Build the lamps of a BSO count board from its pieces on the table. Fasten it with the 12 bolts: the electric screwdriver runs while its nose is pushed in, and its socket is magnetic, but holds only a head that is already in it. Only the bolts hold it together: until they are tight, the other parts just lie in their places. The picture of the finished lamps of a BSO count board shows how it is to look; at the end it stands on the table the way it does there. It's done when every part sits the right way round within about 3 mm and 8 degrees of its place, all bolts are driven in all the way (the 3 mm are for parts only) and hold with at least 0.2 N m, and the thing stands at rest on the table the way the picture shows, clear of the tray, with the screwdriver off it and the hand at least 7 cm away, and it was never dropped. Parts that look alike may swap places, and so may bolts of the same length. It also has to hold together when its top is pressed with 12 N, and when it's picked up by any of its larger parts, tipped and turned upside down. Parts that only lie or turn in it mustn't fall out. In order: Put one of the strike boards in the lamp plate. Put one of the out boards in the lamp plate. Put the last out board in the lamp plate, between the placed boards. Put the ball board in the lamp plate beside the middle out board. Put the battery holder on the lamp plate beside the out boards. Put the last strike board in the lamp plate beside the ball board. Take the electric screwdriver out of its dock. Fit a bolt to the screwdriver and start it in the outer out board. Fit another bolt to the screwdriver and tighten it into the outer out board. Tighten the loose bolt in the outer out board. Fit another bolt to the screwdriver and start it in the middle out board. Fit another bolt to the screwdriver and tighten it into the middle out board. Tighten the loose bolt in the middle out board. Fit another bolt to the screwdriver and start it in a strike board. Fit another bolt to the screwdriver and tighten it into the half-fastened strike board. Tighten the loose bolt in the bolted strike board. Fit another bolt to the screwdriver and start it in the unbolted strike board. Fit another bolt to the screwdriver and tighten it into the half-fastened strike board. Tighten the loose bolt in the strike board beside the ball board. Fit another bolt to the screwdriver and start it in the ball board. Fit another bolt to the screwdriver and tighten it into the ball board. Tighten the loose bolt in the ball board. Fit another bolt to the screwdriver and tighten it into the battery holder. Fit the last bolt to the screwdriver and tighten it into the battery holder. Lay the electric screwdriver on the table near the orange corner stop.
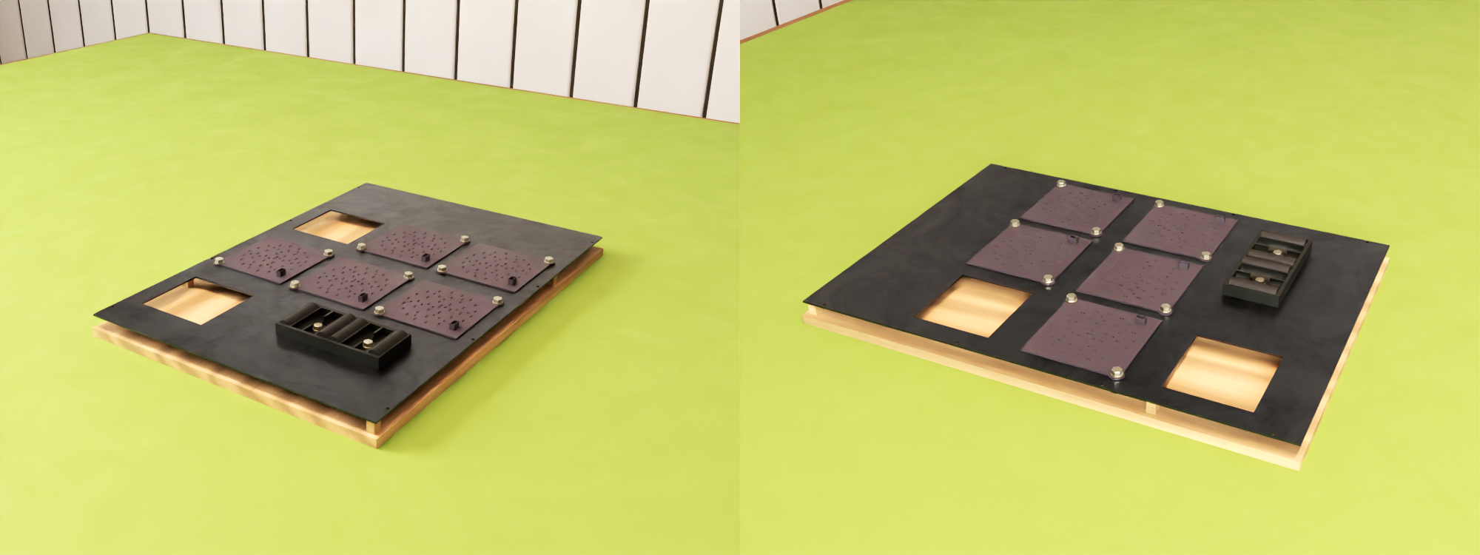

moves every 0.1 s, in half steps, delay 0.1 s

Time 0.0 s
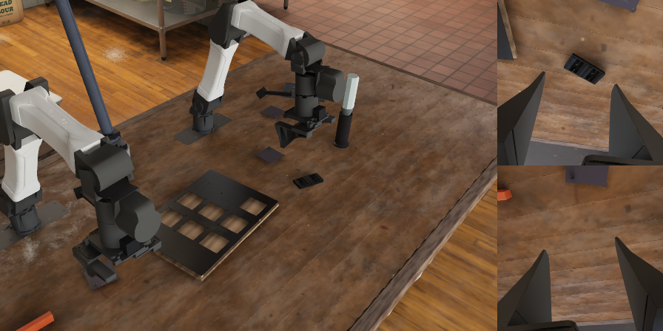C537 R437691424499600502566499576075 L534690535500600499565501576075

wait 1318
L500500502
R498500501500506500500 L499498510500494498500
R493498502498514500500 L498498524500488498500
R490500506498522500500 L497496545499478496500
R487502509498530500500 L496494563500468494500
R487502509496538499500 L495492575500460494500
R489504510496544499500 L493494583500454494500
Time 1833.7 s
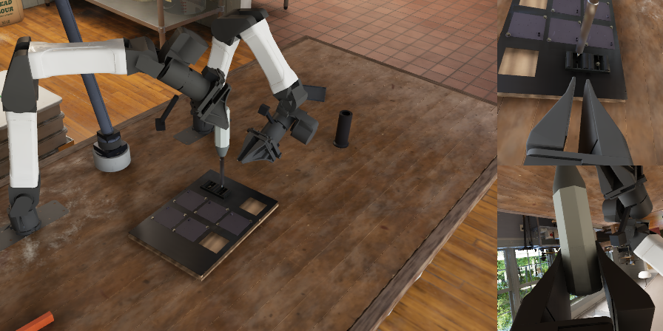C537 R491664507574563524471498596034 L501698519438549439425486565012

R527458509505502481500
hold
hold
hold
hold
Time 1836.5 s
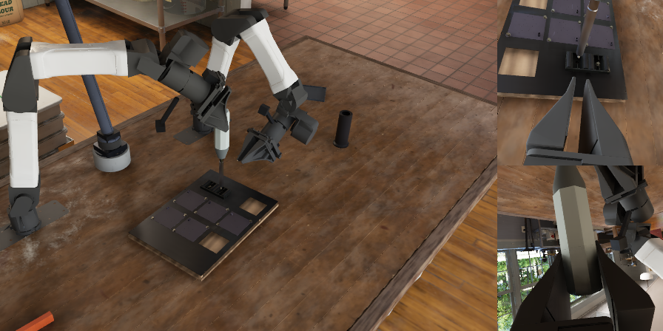C537 R491665507573564524471498596034 L501698519438549439425486565012

hold
hold
hold
hold
hold
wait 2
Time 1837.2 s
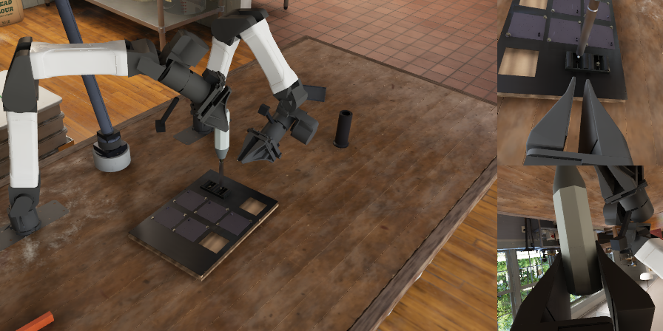C537 R491665507573564524471498596034 L501698519438549439425486565012

hold
hold
hold
hold
hold
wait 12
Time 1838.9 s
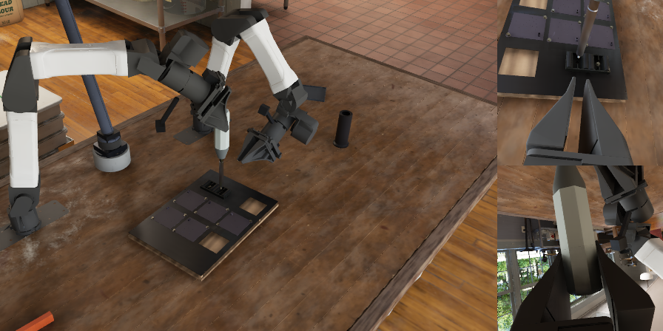C537 R491665507573564524471498596034 L501698519438549439425486565012

hold
hold
hold
hold
hold
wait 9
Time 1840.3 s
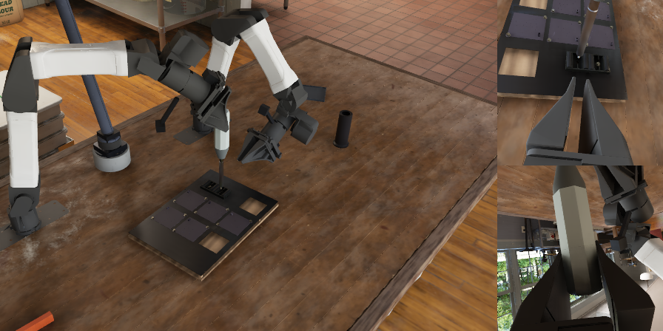C537 R491665507573564524471498596034 L501698519438549439425486565012

hold
R525450506
R525448506506500477500
R525452506
R523458508
R523462508505500479500
R521460505
R525454506
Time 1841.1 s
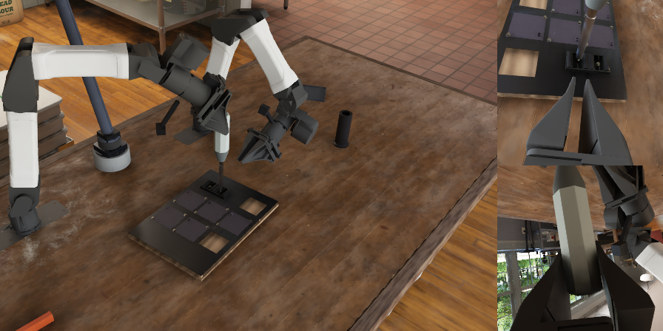C537 R491668507573565524471497596034 L501698519438549439425486565012

R527452507
R525452508
R523454508
R523452506
hold
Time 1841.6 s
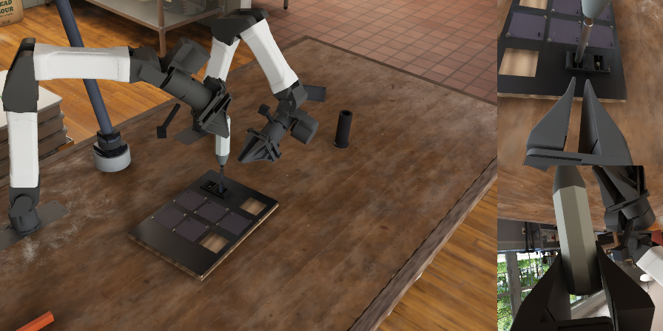C537 R491669507573564524471498596034 L501698519438549439425487565012

R523446506
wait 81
R521452505505500479500
R517462504504500483500
R508480502501500490500
R497508495498502500500
R482538489495502511500
R464566487492502523500
R449588483489502534500
R435610479487502544500
R425624477485502550500
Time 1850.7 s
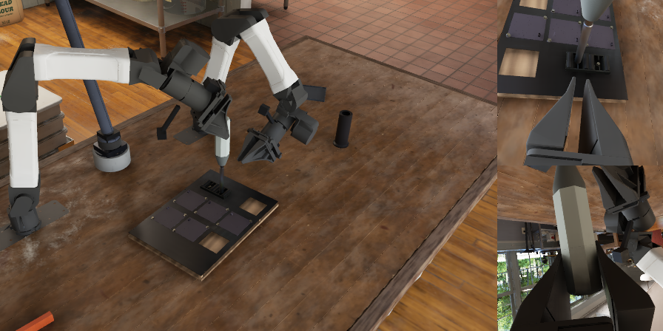C537 R491671507573565523472498596034 L501698519438549439425487565012

R423626476485502552500
R423628478
hold
hold
R425628479
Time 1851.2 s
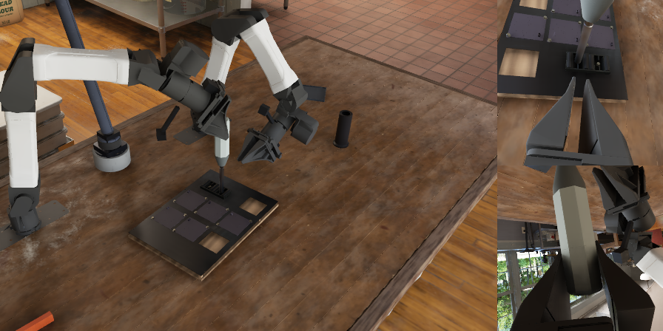C537 R491672507573565522472499596034 L501698519438549439425487565012

hold
hold
hold
hold
R423628478
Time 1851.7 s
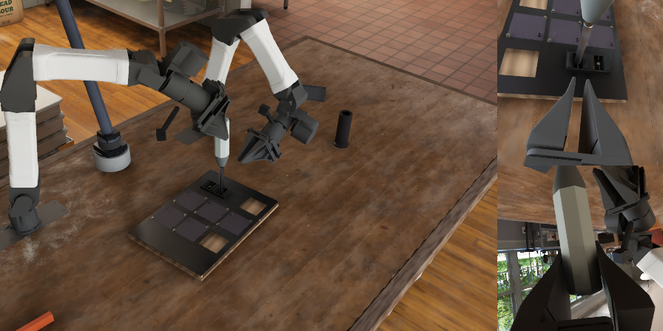C537 R491672507573565522472499596034 L501698519438549439425487565012

hold
hold
hold
hold
R425628479
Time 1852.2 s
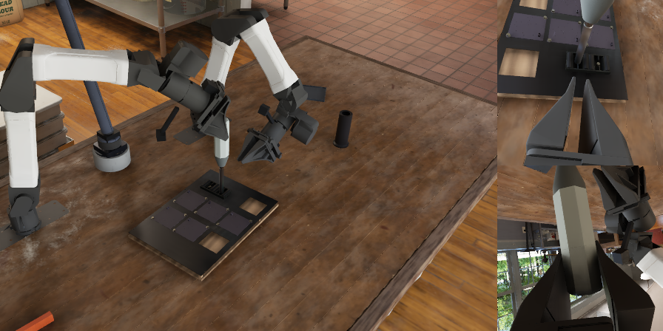C537 R491672507573564522472499596034 L501698519438549439425487565012

hold
hold
hold
hold
hold
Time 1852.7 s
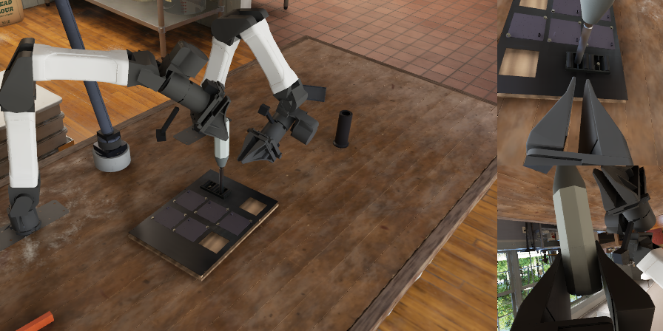C537 R491672507573564522472499596034 L501698519438549439425487565012

hold
hold
hold
hold
hold
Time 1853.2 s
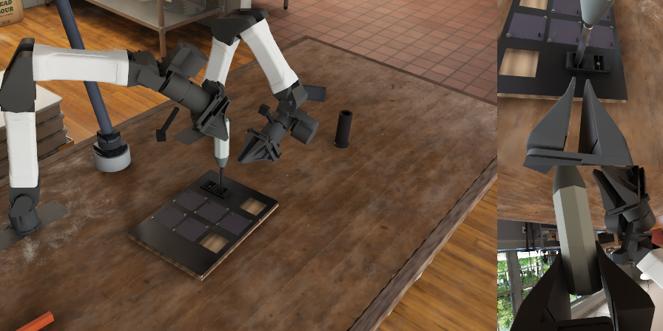C537 R490672507573564523471499596034 L501698519438549439425487565012

hold
hold
hold
hold
hold
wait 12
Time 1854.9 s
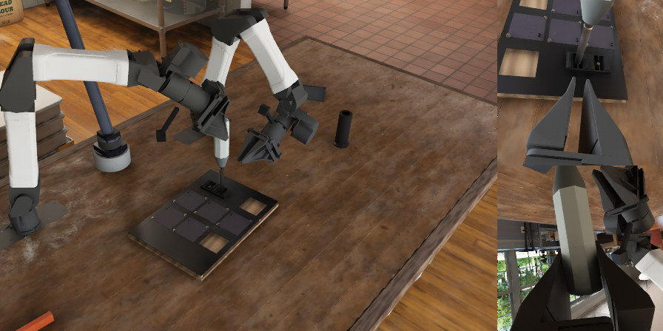C537 R490672507573564523471499596034 L501698519438549439425487565012

hold
hold
hold
hold
hold
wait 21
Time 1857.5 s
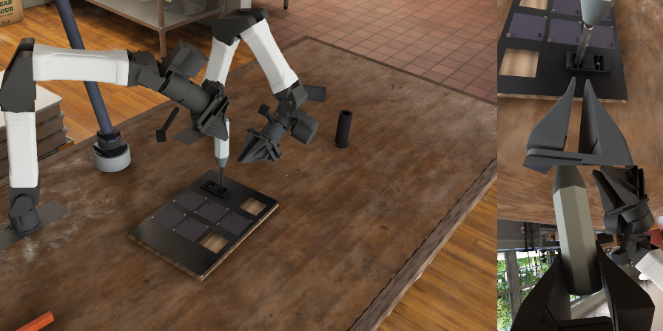C537 R491672507573564523471499596034 L501698519438549439425487565012

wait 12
R429618480487502552500
R435608481488500548500
R446590484490500541500
R462570488494500533500
R478546488498502524500
R493524488502502517500
R504514483507502514500
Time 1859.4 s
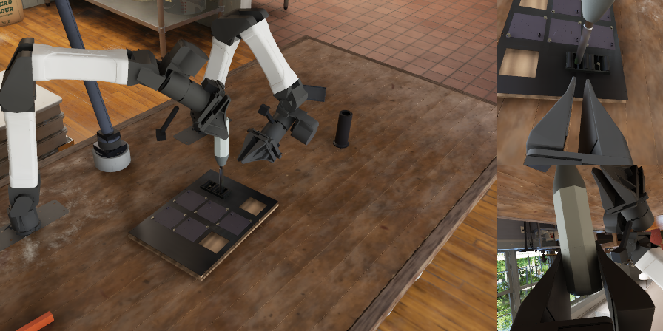C537 R491671507573564524471498596034 L501698519438549439425487565012

R514506477511502515500
R521504468514504516500
R524504463518504517500
R525506459520504518500
R528508456521504516500
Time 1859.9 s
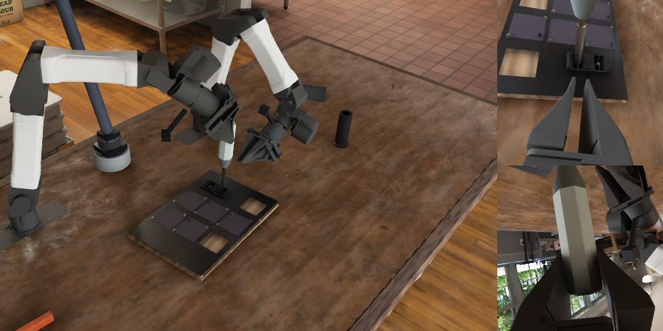C537 R495671502567567531471485594034 L501698519438549439425487565012

R529510452521506516500
R532514448522508518500
R535514445522508518500
R535516443523510516500
R535514445523510514500
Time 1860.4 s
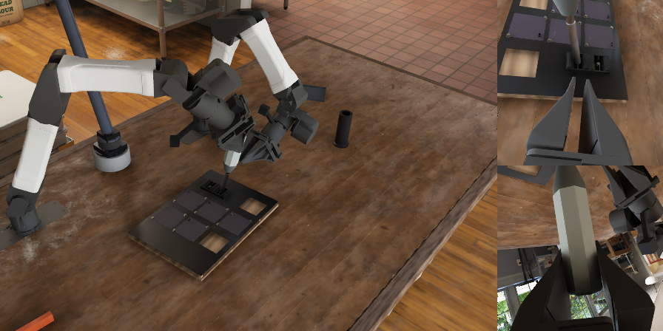C537 R500672496559569543471468590034 L501698519438549439425487565012

R534512449521510514500
R531502458518510509500
R526490470517508504500
R522474479515508500500
R518462486515506498500
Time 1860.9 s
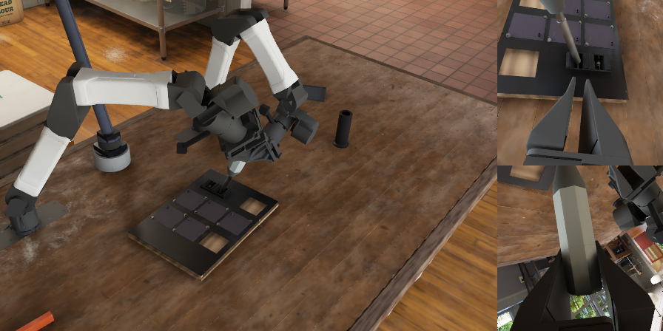C537 R503673492554567551474455586034 L501698519438549439425487565012

R515448491514506495500
R509438496512506493500
R507432498
R504430499511504488500
hold
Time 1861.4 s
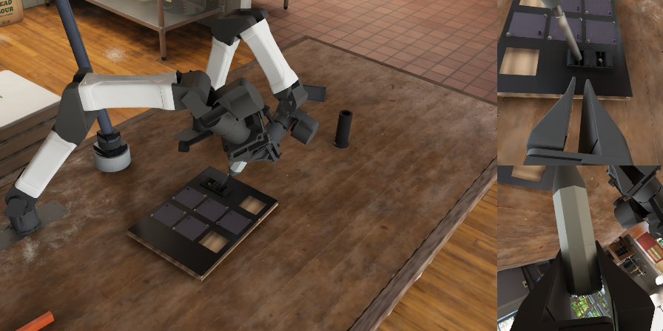C537 R504671491552568551477453585034 L501698519438549439425487565012

hold
hold
hold
hold
hold
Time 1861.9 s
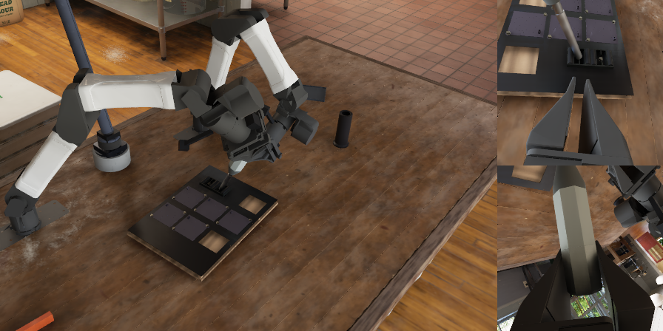C537 R504671491552568551477453585034 L501698519438549439425487565012

hold
hold
hold
hold
hold
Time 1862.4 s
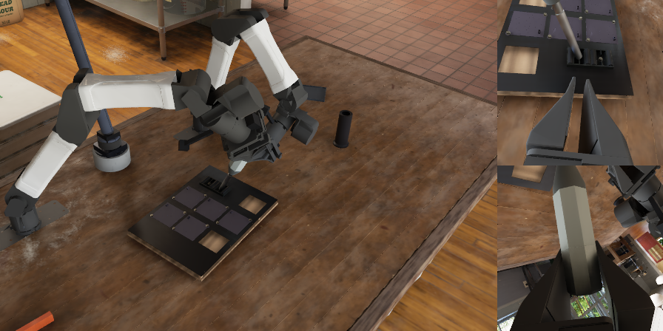C537 R504671491552568551477453585034 L501698519438549439425487565012

hold
hold
hold
hold
hold
hold
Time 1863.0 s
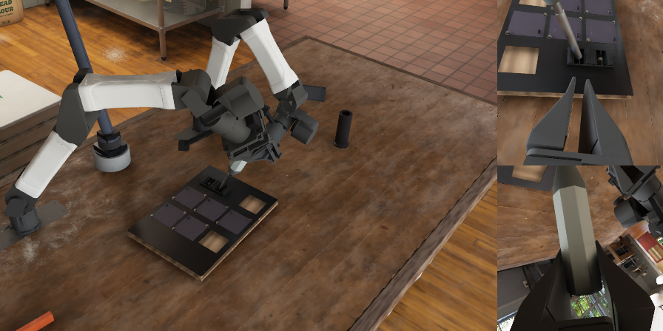C537 R504671491552568551477453585034 L501698519438549439425487565012

hold
hold
hold
hold
hold
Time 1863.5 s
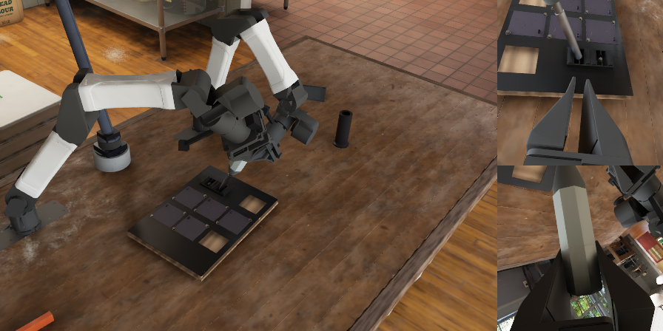C537 R504671491552568551477453585034 L501698519438549439425487565012

hold
hold
hold
hold
hold
hold
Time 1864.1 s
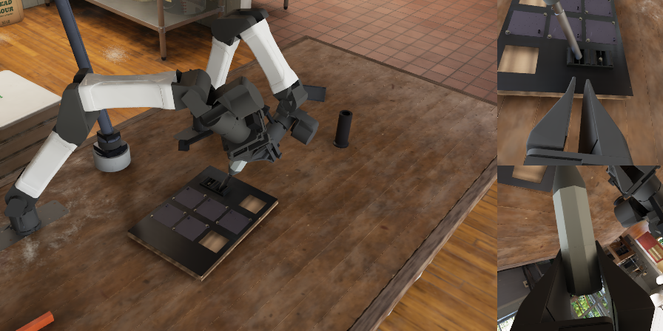C537 R504671491552568551477453585034 L501698519438549439425487565012

hold
hold
R506440508
hold
hold
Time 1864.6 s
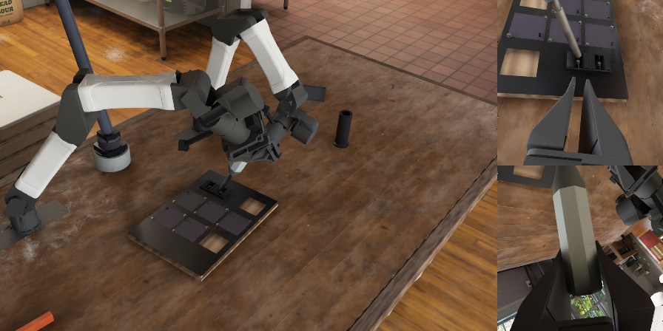C537 R504670490553568551479453585034 L501698519438549439425487565012

hold
hold
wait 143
R496444509 L500492498499502498500
R485438509505496487500 L498480501500504494500
R468430502503496488500 L499466504497508487500
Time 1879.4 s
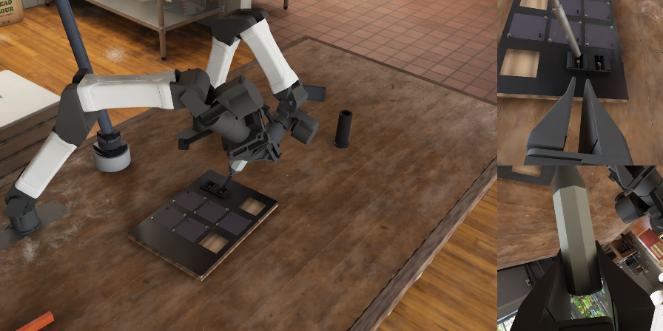C537 R503669490553568551479453585034 L501697519437550440426487566012

R452422496499498487500 L504454507495512480540
R433420487497500487500 L509454513495516472540
R417424479493502488500 L512460519494518467540
R400436470489502493500 L513472528494522466535
R390446464486502497500 L516480533495524464500
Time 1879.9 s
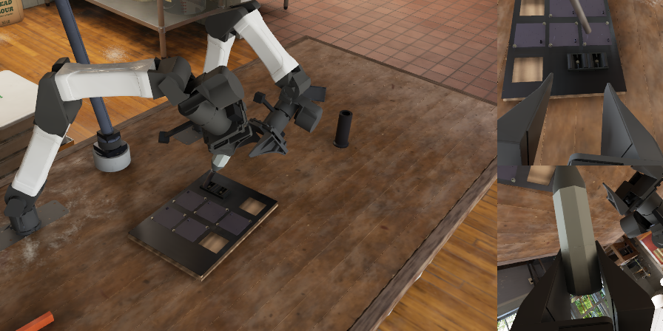C537 R489663485553571546480458588034 L502690522440558445433501574075

R386456461486502498500 L518484534495526464500
R386460461486502498500 L518486534493528463500
R390462464486500498500 L519488532495528464500
R390464464485500500500 L518488534495530462500
R392468464483500502500 L518488534495530462500
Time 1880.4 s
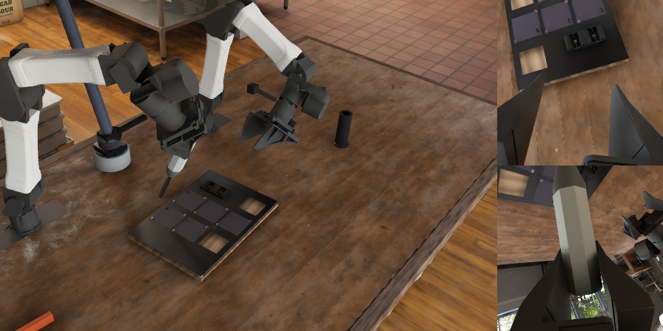C537 R465660476548580537483468593034 L506689529446571454451518585075

R393476460483500504500 L518490534497530464500
R399484458478498505500 L518492535499530465500
R405494453473496508500 L520492536499530465500
R411502451469496509500 L520492536499530465500
R414508449465494508500 L520492534498532467500
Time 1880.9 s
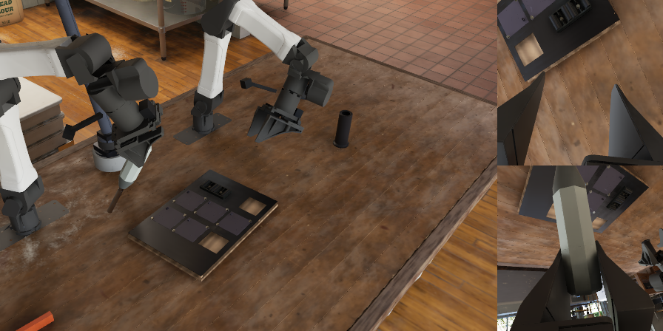C537 R444661466539590522484483597034 L509688536455582464477528593075

R415516452463494509500 L518494534500534467500
R414524455462492513500 L519494532500534467500
R412532463464490520500 L521494532501534465500
R413540469467488525500 L521494530501534465500
R426536475473490526500 L521498530503536466500
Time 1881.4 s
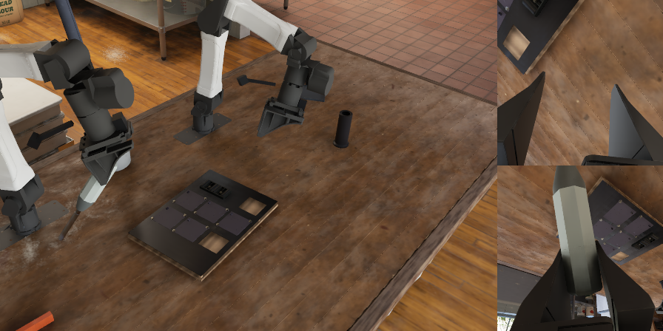C537 R427668457525597501478505598034 L512688543467591475507529595075

R443530479480490524500 L519500532504536468500
R455524480484490521500 L519502532506536468500
R460522477484490521500 L521502532507534471500
R470522472486492523500 L520502534507534471500
R478524464485492525500 L520504536509536471500
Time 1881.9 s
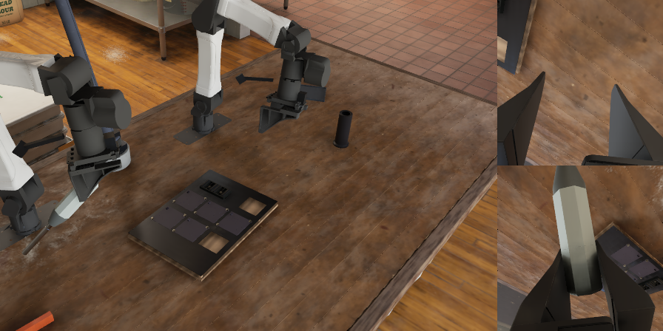C537 R418676453507599492471510595034 L517689550484598487538519590075

R488526460487492528500 L520504536511536474500
R493530453488492530500 L520506534513536474500
R509534434484490531500 L519506532512534476500
R524538413480486530500 L517504531510532478500
R532546401479484532500 L512502524509524482500
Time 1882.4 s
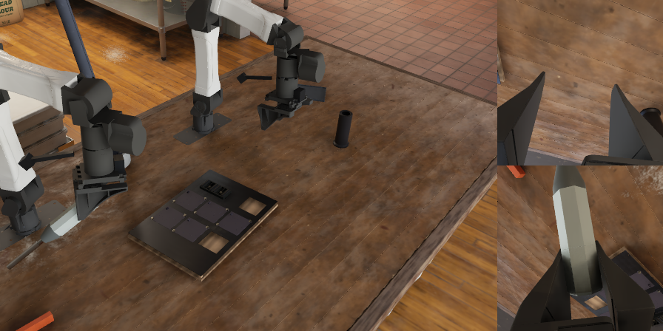C537 R420685442488598485463509592034 L521691557498600497561503580075

R533548397479482534500 L508502517506518485500
R515552409480480536500 L504502509
R490552427483478541500
R459548450485478544500 L500500502500504498500
R433548471486476548500
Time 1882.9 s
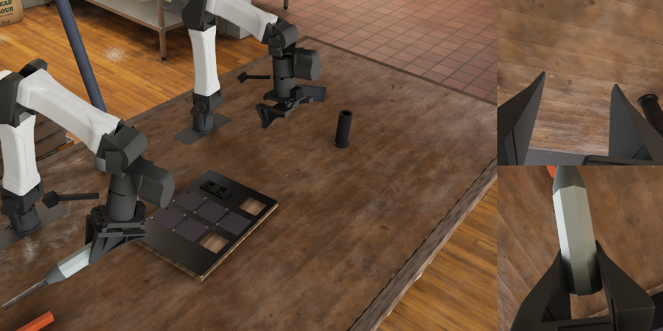C537 R423698429471593476450507587034 L522691559502600499565499576075

R418548483487476550500
R414544488488474548500
R426538489487476542500
R439530489489480534500
R458524485489484526500
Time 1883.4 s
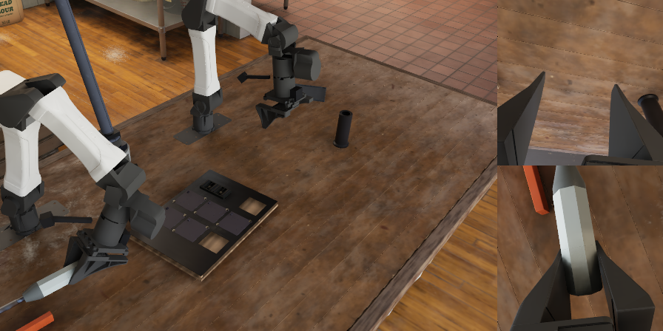C537 R409711429453583469439496579034 L522691559502600499565499576075

R472516487
R486512490495492513500
R493510496498496508500
R498510501501498504500
R500516506504500499500
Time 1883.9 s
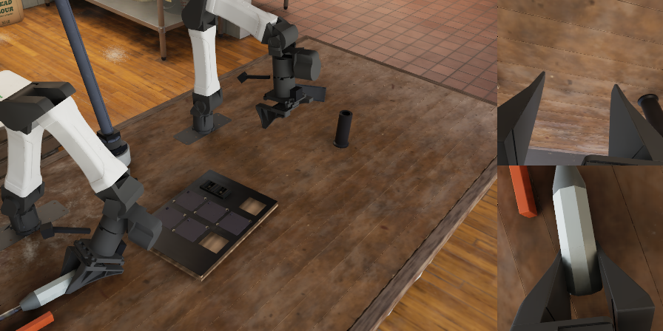C537 R408716429452582468438494578034 L522691559502600499565499576075

R504520509507500498500
R506522510507502496500
R506522510
hold
hold
R506522510
hold
hold
hold
hold
hold
hold
hold
hold
hold
hold
hold
hold
hold
hold
hold
hold
R506522510507502496526
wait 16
R496516517508504500500
R504496509502502499500
R509476506499502498500
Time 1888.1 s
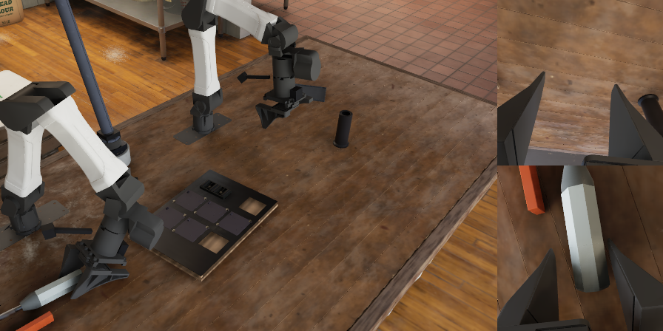C537 R410716428454582466437497577060 L522691559502600499565499576075

R513458507
R517442506
R518432509
R518428511500502494500
R514424512500506494500
